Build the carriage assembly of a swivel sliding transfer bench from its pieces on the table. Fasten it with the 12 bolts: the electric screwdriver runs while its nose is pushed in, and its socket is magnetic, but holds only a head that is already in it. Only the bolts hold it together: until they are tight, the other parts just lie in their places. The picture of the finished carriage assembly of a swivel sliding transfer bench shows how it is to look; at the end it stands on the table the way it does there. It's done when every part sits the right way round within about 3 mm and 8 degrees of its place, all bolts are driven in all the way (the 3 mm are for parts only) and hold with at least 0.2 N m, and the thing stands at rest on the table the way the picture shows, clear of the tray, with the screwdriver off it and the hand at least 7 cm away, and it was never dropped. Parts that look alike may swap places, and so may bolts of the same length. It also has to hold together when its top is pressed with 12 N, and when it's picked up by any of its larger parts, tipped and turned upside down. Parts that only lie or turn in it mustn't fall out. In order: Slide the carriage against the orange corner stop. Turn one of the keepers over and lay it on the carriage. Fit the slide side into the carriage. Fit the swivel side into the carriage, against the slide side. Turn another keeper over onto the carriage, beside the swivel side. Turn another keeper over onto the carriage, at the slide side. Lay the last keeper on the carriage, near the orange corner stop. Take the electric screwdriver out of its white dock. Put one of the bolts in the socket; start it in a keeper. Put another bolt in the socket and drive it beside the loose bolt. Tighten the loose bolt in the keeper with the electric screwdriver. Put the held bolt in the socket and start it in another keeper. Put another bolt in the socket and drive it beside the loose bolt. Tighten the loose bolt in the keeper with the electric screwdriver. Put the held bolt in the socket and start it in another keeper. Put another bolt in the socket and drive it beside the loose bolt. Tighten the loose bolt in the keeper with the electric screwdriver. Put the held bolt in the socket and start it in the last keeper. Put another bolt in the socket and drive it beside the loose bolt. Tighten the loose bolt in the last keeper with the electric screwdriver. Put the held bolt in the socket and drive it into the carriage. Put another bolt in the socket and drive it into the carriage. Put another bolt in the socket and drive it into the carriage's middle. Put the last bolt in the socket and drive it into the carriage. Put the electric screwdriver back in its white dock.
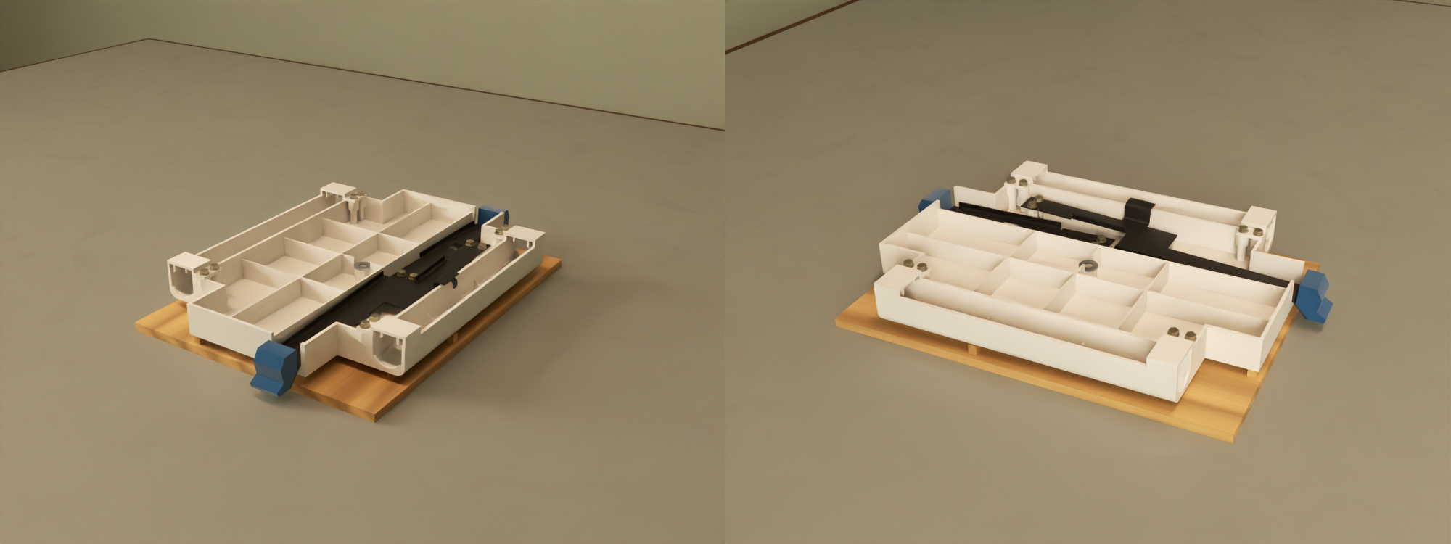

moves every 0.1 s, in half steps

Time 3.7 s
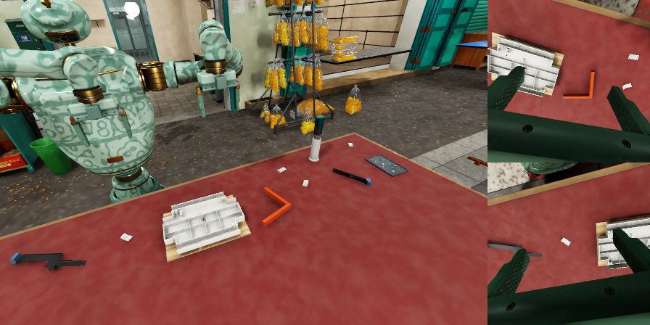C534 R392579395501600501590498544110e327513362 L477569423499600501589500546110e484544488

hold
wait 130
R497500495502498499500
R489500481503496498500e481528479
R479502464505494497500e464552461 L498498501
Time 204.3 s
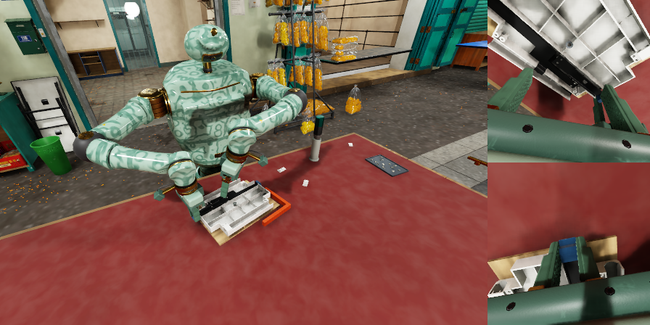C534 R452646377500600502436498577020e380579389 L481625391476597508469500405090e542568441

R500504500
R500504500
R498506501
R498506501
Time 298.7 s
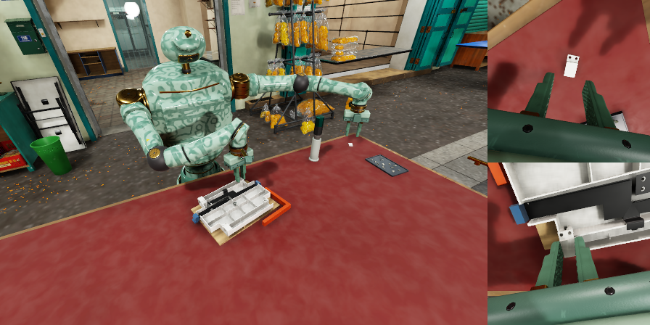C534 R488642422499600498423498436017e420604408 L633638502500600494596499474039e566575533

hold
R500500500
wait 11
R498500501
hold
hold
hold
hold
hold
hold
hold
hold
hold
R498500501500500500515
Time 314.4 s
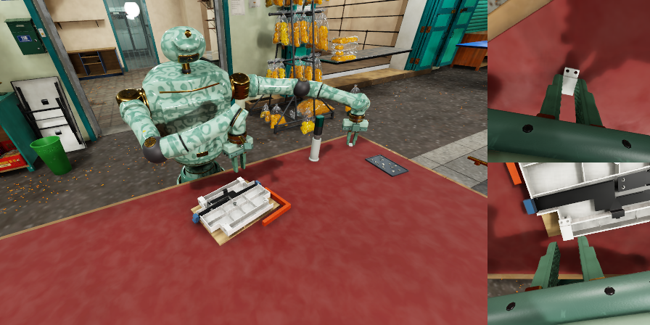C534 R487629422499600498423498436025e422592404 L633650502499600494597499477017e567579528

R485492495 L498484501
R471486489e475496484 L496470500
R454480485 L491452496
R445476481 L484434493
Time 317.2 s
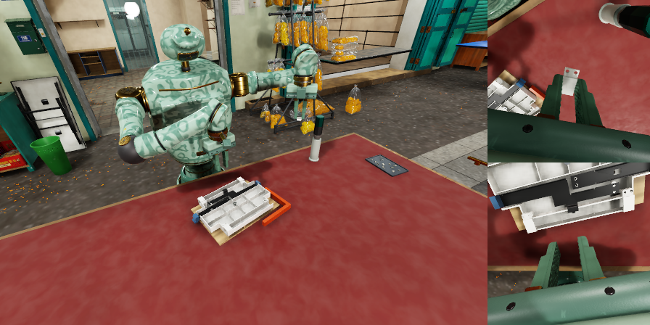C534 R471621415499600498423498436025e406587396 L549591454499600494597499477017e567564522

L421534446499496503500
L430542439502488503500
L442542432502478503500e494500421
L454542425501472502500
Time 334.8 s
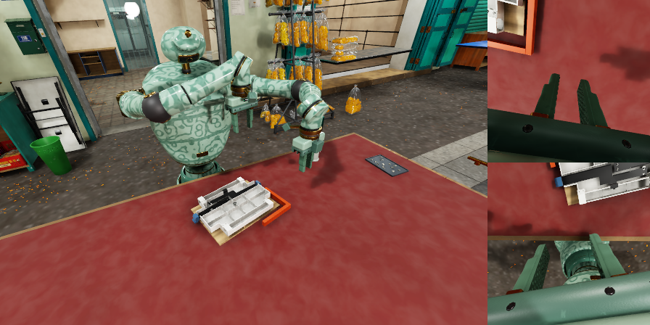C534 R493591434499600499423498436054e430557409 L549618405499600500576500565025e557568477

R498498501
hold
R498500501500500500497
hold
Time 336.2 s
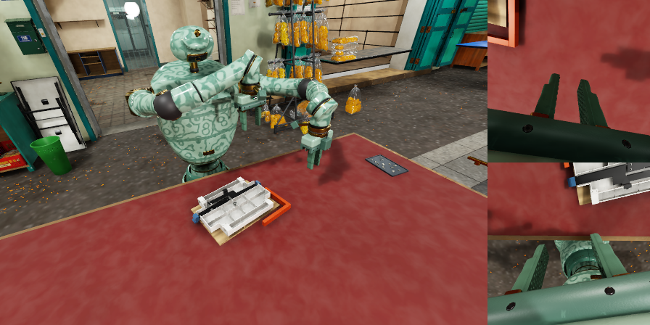C534 R502591438499600499423498436056e438557413 L559618410500600500576500565025e564568481

B499540500
B500545500
B500550501
B499554501
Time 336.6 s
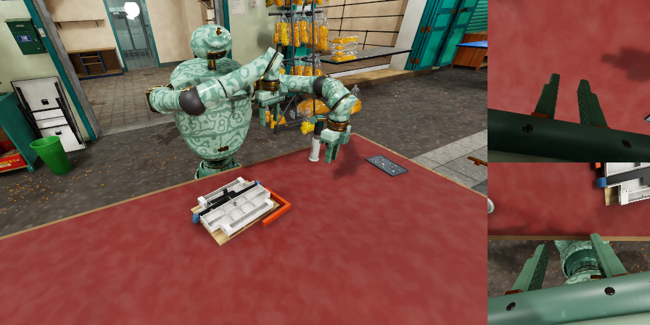C534 R521591447499600499423498436056e456557421 L578618419500600500576500565025e582568489

B499556500
B499558500
L500500500 B499558500
B500557500
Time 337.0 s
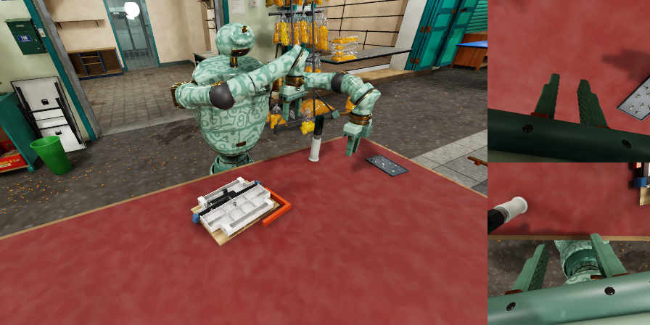C534 R545591458499600499423498436056e479557432 L601618430499600500576500565025e605568500

B500554501
B499551501
B499547500
B500541500
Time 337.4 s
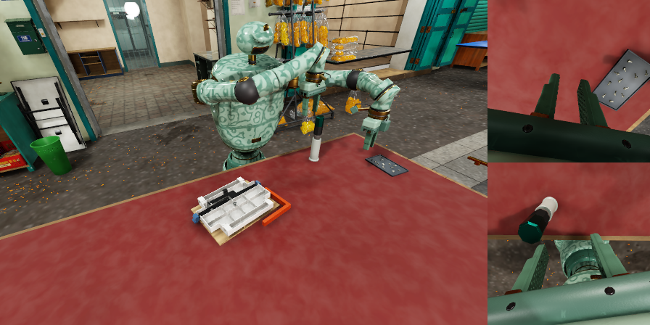C534 R565591468499600498423498436056e500557442 L621618439499600500576500565025e626568510

B500536500
B499529500
B499521500
B500514500
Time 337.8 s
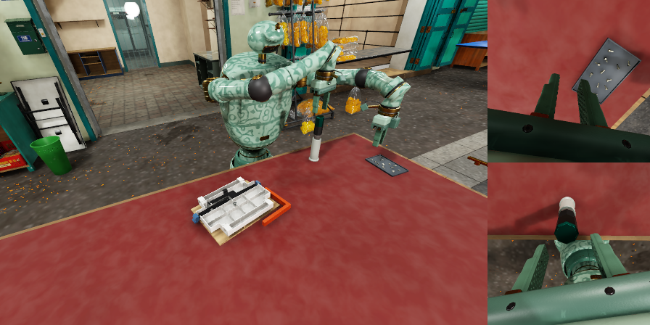C534 R575591473499600498423498436056e511557447 L632618444499600500576500565025e638568516

hold
hold
hold
hold
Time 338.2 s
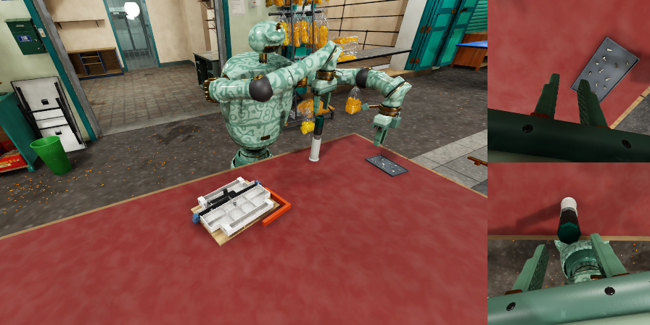C534 R575591473499600499423498436056e513557448 L632618444500600500576500565025e639568516

hold
hold
hold
hold
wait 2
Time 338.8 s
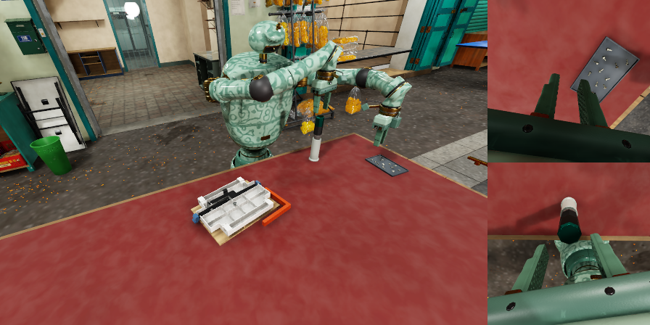C534 R575591473499600499423498436056e513557448 L632618444500600500576500565025e639568516

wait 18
R498502501500496500500
R498508501500492500500e498502497
R499518498500488500500
R500528496500484500500e497518495
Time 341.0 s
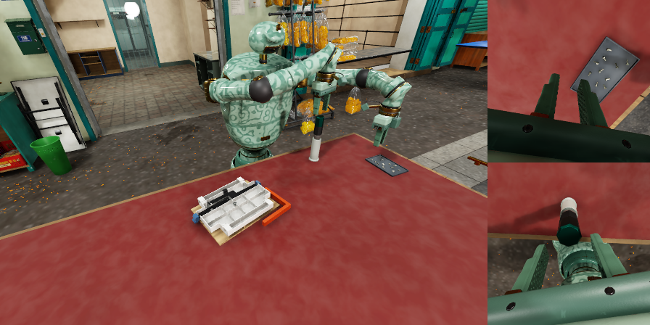C534 R575593472499600499427498432056e513558447 L632618444500600500576500565025e639569516

R499536498500482500500
R498546501499486498500
R499554498499492498500
R499554498500496500500
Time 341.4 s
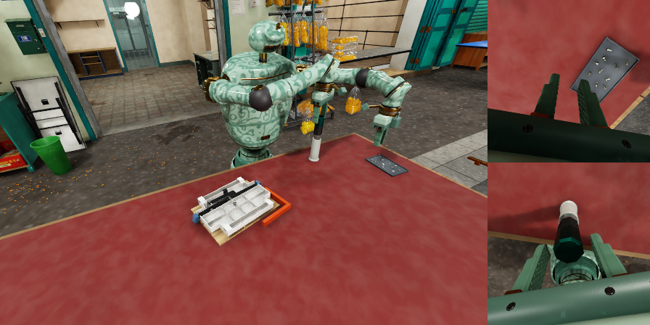C534 R575603472500600498434498425056e512567446 L632618444499600500576500565025e639568516

R500550500
R499546503
R501536502
R500528500
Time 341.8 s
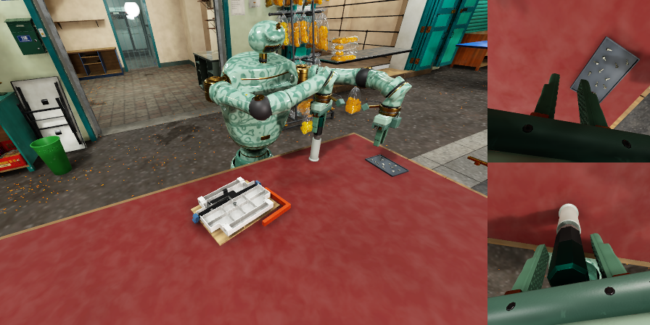C534 R576613472499600498435498424056e512575446 L632618444500600500576500565025e639568516

R498518501
R498512501
hold
hold
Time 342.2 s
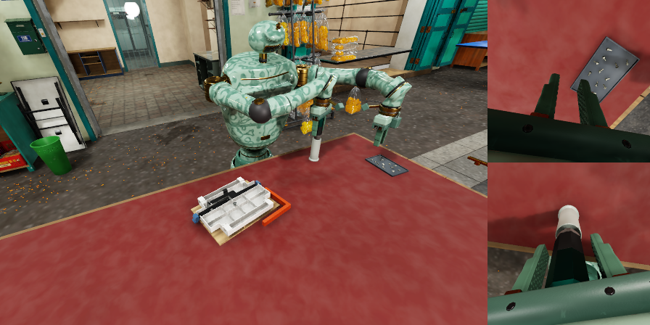C534 R576617472499600498435498424056e512577446 L632618444500600500576500565025e639568516

R500498500500500500460
R500498500500500500460
R499500503500500500464
hold
hold
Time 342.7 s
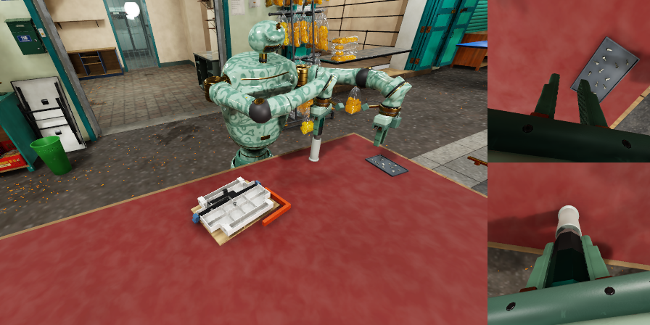C534 R576617471499600498435498424033e512577446 L632618444500600500576500565025e639568516

hold
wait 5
R500496500
R500492500
R499482503e503494501
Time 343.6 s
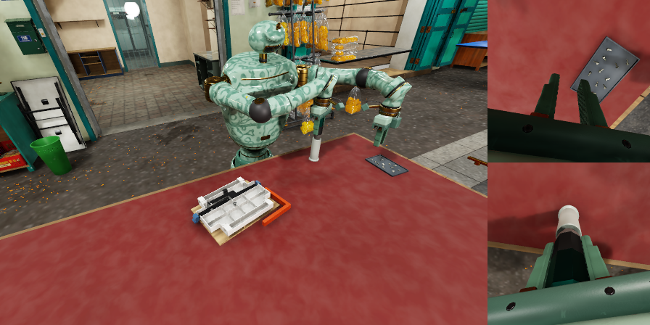C534 R576616471499600498435498424033e512577446 L632618444500600500576500565025e639568516

R498466504
R497448502
R498434501
R499426503
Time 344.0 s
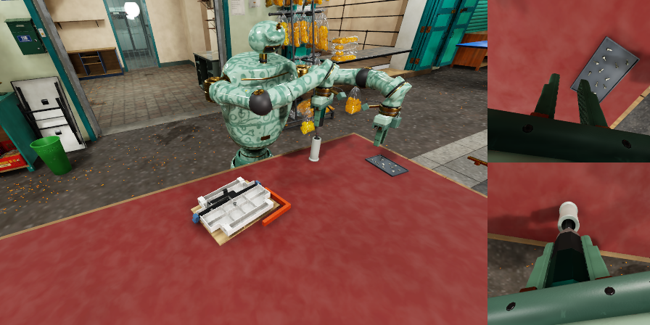C534 R575604472499600498435498424033e512569446 L632618444500600500576500565025e639568516

R499422503
R498424501
R500432500
R500444500
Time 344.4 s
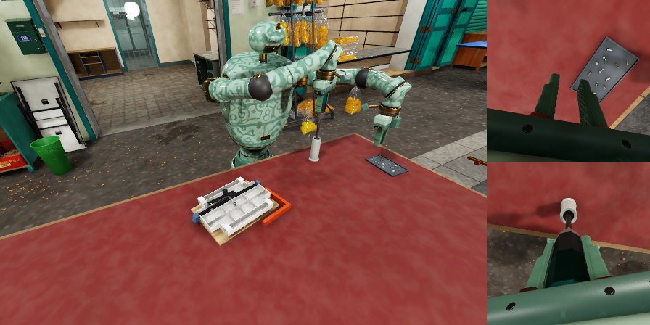C534 R575589472499600498435498424033e512556448 L632618444500600500576500565025e639568516

R501460502
R499478503
R498490501
hold
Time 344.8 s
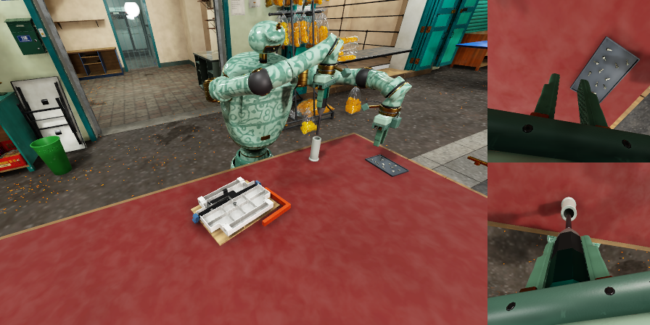C534 R575585472499600498435498424033e512551449 L632618444500600500576500565025e639568516

hold
hold
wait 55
R499488503
R499476503
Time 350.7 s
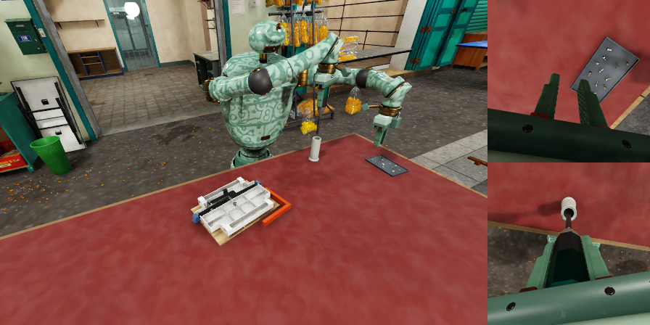C534 R576584472499600498435498424033e512551449 L632618444500600500576500565025e639568516

R498474501e495472507
R498484501
hold
hold
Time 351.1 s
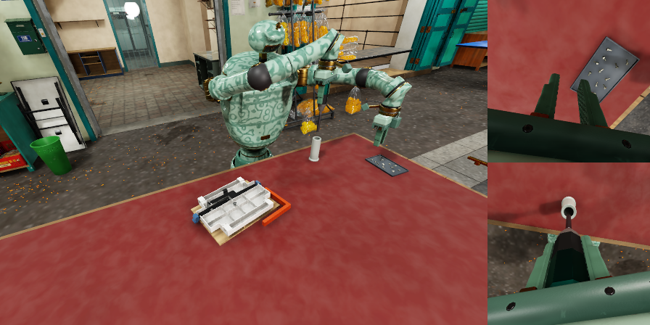C534 R575581472499600498435498424033e512547450 L632618444500600500576500565025e639568516

hold
hold
B502497500
B506490500
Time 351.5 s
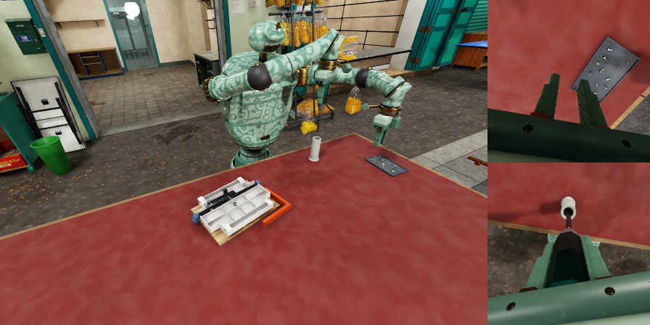C534 R575581471499600498435498424033e511547450 L632618444499600500576500565025e639568516

B510483500
B513479500
B515475500
B516473501
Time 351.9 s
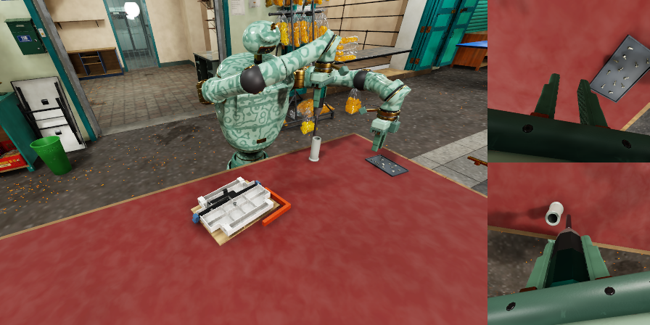C534 R568581461499600498435498424033e505547441 L625618434499600500576500565025e633568507

B516474501
B514477500
B512481500
B508487500
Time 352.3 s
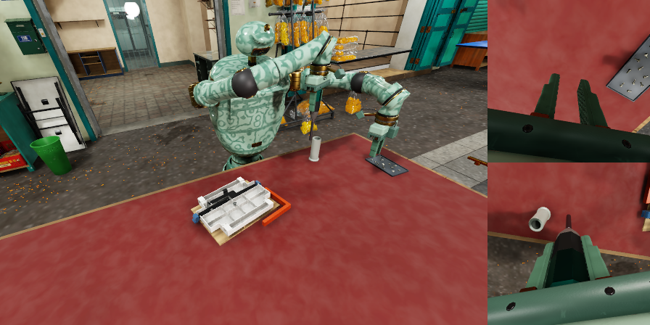C534 R562581452499600499435498424033e499547431 L619618424500600500576500565025e626568497

hold
hold
hold
hold
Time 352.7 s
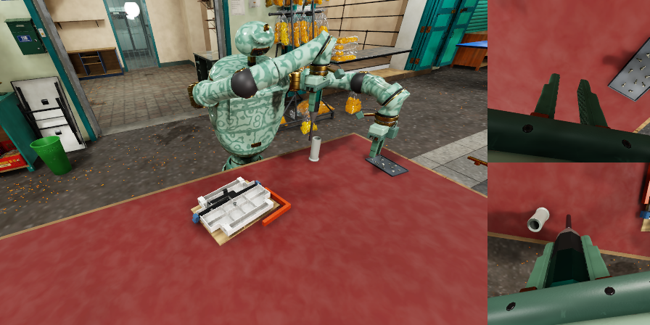C534 R562581452499600498435498424033e498547430 L619618424500600500576500565025e625568496

hold
hold
hold
hold
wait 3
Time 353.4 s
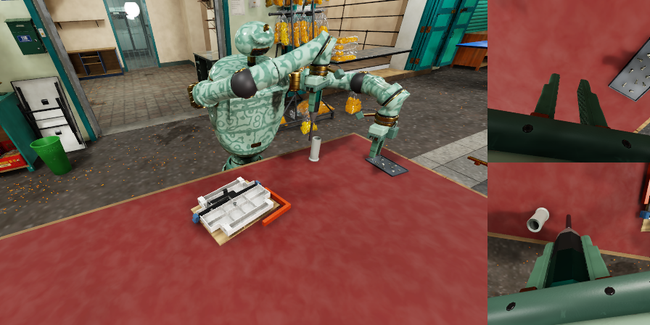C534 R562581451499600498435498424033e498547430 L619618424500600500576500565025e625568496

hold
L498498501500500500505
R491498496500506500500 L503498505500496500500
R482500489500514500500 L508500509500492500509
R468502477500526500500 L513502515500486500500
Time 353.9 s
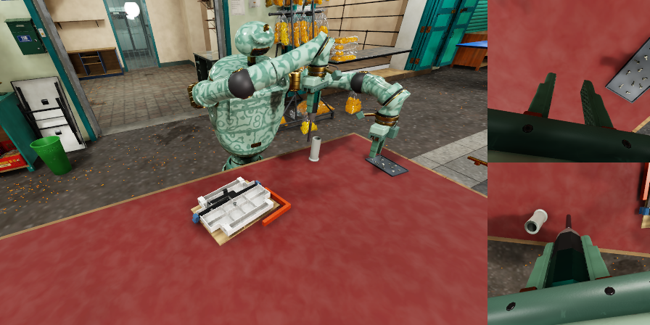C534 R559582450499600498429498429033e496547428 L620619425499600500573500568034e626568497

R453504467500538500500 L522504522500480500510
R438506460500550500500 L532506528500474500500
R426506452500558500500 L537506532500468500509
R423506450501560502500 L537506532500466500500
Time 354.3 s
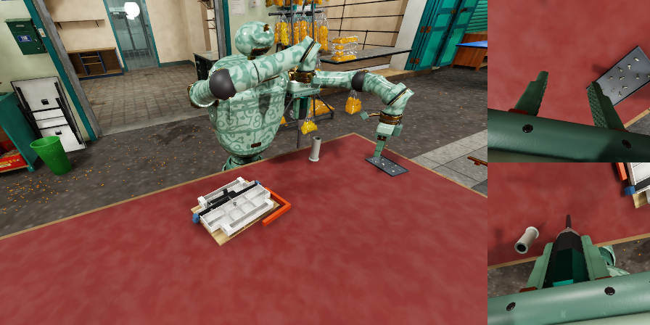C534 R546584440499600499407499462033e481544420 L627620431499600500557500582053e629568503

R421508451501562502500 L539506531500466500509
R423508450500562500500 L539508531500468500500
R422508448500562500500 L540508533500468500510
R422510448501562502500 L539508535500466500500
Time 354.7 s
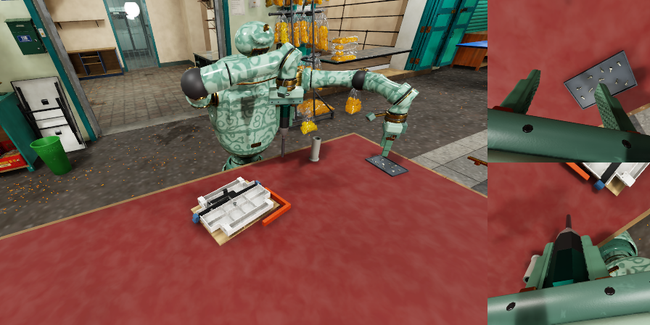C534 R529587429499600500400499509033e462542414 L636622438499600500534500594072e632568510

R424512449501562502500 L537508536500466500509
R425510451501562502500 L540506537500468500500
R424506452500562500500 L540504537500468500509
R424508452500562500500 L539506535500466500500
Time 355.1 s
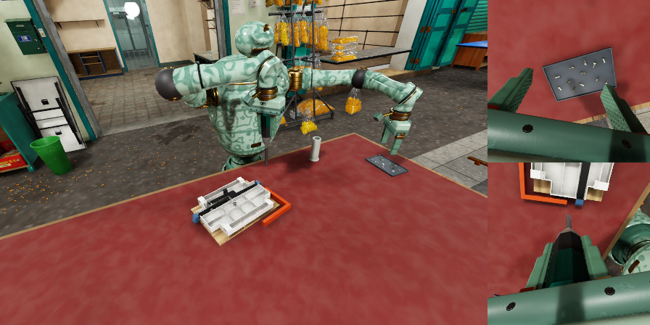C534 R513590418499600501416499554033e443541413 L645624446499600500509501600090e634569517

R423512450501562502500 L540506533500466500507
R422512448501562502500 L537506527500470500500
R422508448498562501500 L530504524500474500503
R429506453498556501500 L520502519500482500500
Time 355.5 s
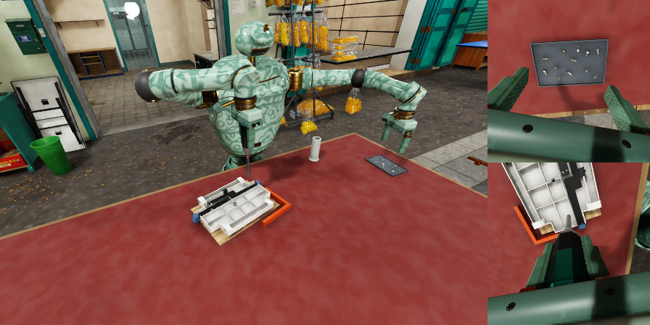C534 R497593407500600501450499587033e426543416 L652625452498600499487501599100e635569522

R439506459501548502500 L512500514500488500500
R456504468501536502500 L507500508500494500500
R472502479498524501500
R485498490498512501500
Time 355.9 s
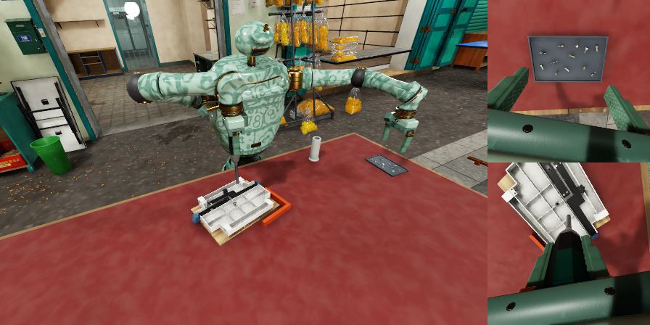C534 R489595400499600502472498596033e418544418 L653626453498600499483501598100e635569523

hold
hold
hold
R498496501
hold
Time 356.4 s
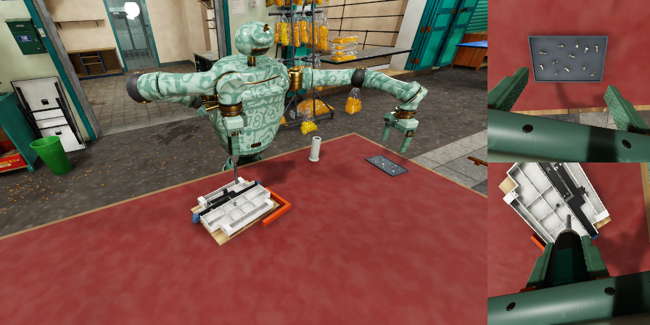C534 R489594400499600502473498596033e418544418 L653626453498600499483501599100e635569523

hold
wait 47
L499500503500498500494
L499506503500492500500
L502512503500484500484
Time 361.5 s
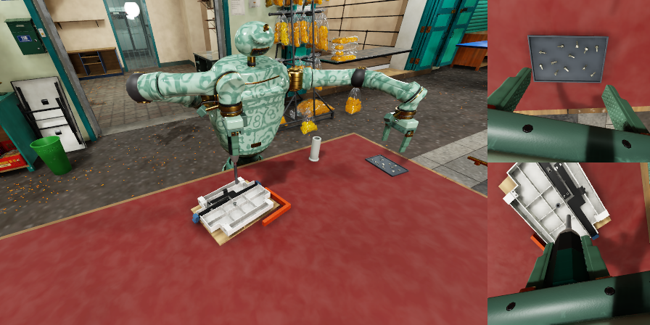C534 R489594400499600502473498596033e418544418 L653626453498600499480500598094e635569523

L506518506500472500500
L508524507500460500477
L513534506500452500500
L516540507500448500478
